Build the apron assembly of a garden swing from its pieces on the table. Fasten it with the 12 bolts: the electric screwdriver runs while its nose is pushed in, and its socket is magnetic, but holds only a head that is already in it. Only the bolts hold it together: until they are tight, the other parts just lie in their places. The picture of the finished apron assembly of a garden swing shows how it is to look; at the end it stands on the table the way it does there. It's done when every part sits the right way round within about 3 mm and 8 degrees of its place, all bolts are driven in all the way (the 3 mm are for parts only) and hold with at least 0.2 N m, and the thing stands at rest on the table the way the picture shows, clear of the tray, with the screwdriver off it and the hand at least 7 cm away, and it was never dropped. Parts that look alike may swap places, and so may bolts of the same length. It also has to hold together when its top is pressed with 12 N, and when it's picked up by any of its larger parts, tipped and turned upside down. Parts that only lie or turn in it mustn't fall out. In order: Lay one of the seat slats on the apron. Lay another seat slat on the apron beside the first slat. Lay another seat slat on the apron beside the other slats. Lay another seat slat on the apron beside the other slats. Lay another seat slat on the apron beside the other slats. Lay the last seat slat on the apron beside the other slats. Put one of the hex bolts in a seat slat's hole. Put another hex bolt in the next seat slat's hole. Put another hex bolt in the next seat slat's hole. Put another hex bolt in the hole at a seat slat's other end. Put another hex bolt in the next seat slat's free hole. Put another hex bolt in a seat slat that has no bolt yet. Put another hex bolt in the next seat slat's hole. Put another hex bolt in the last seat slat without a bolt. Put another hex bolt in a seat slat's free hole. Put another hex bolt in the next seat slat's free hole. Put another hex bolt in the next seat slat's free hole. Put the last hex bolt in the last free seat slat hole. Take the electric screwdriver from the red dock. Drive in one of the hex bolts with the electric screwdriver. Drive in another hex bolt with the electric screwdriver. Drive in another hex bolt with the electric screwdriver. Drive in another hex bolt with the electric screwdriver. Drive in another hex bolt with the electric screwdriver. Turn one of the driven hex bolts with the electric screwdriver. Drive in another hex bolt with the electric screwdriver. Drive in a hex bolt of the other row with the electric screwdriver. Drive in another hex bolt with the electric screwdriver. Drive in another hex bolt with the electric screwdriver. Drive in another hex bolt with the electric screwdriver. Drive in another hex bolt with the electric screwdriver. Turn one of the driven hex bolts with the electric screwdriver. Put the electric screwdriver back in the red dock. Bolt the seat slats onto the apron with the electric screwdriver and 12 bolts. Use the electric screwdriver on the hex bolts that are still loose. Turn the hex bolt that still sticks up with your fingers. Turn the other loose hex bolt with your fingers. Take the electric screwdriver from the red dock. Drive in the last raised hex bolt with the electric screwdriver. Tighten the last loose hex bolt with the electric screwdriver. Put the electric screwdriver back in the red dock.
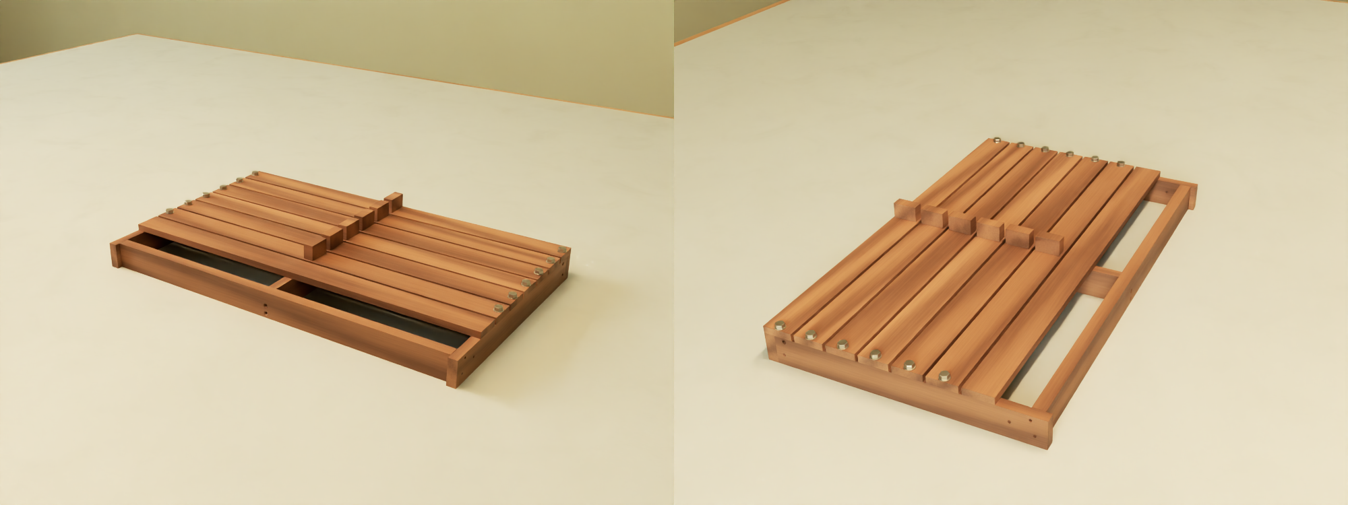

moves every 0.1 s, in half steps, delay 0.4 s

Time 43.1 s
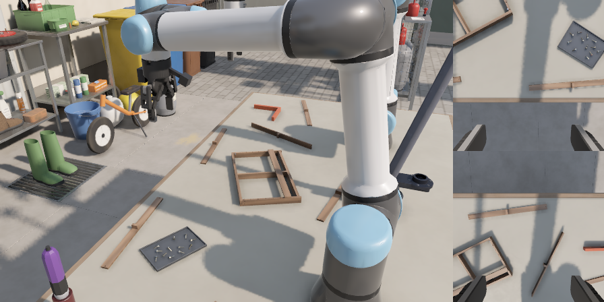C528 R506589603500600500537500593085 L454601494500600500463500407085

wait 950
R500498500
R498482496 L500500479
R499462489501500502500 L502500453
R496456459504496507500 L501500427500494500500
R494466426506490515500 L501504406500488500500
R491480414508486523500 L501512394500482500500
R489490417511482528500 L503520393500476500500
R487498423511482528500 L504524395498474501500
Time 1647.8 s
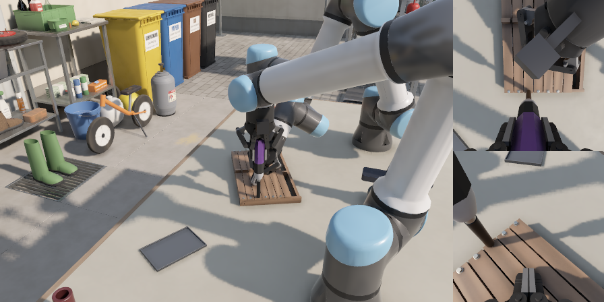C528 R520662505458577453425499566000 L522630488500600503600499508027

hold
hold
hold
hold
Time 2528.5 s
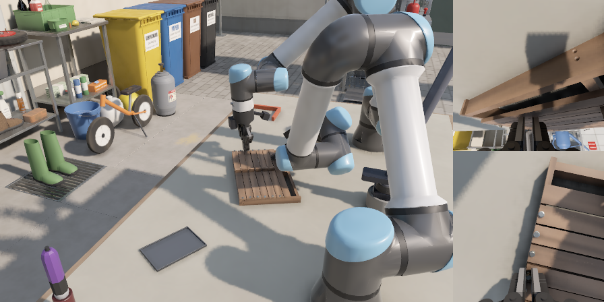C528 R516662564508599507529504404006 L541662546441568544440501420008

hold
hold
hold
hold
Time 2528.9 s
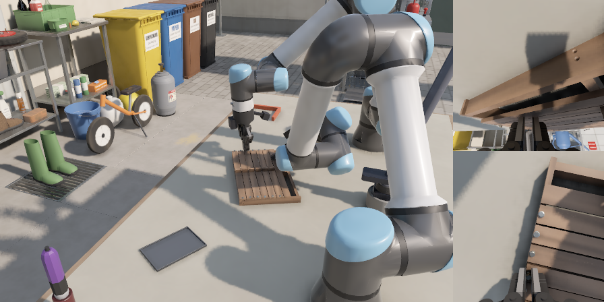C528 R516662564508599507529504404006 L541662546441568544440501420008

hold
hold
hold
hold
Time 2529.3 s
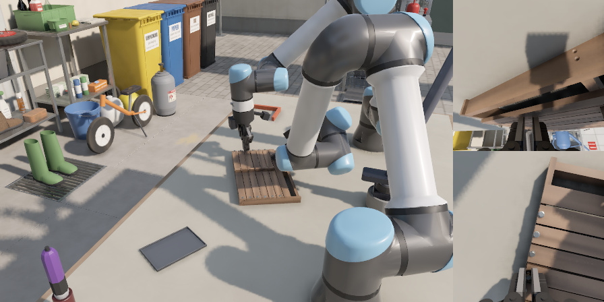C528 R516662564508599507529504404006 L541662546441568544440501420008

hold
hold
hold
hold
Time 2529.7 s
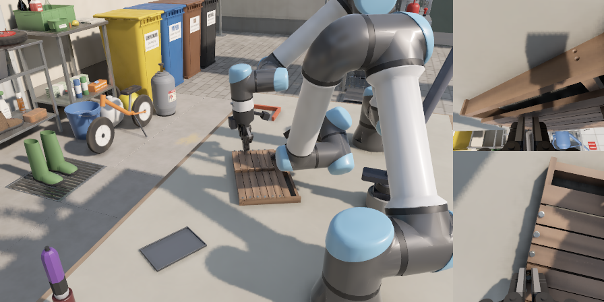C528 R516662564508599507529504404006 L541662546441568544440501420008

hold
hold
hold
hold
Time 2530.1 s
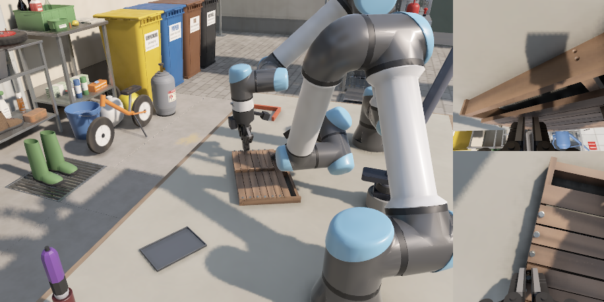C528 R516662564508599507529504404006 L541662546441568544440501420008

hold
hold
hold
hold
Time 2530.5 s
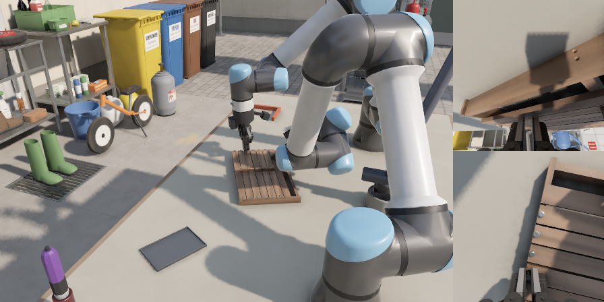C528 R516662564508599507529504404006 L541662546441568544440501420008

hold
hold
hold
hold
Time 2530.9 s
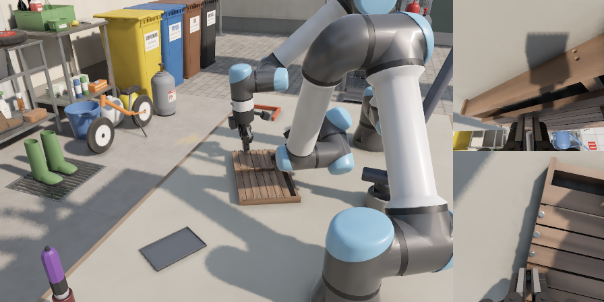C528 R516662564508599507529504404006 L541662546441568544440501420008

hold
hold
hold
hold
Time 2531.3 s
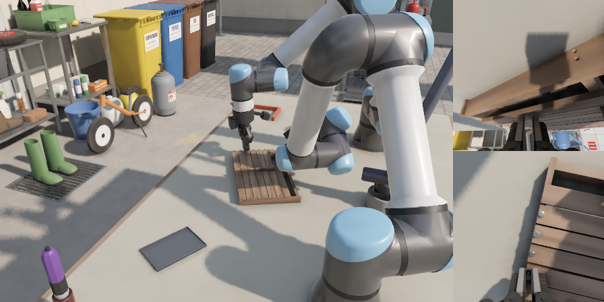C528 R516662564508599507529504404006 L541662546441568544440501420008

hold
hold
hold
hold
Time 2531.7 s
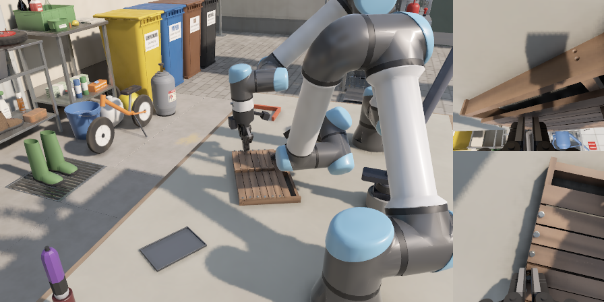C528 R516662564508599507529504404006 L541662546441568544440501420008

hold
hold
hold
hold
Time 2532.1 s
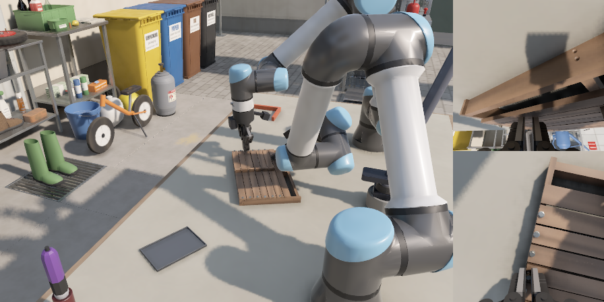C528 R516662564508599507529504404006 L541662546441568544440501420008

hold
hold
hold
hold
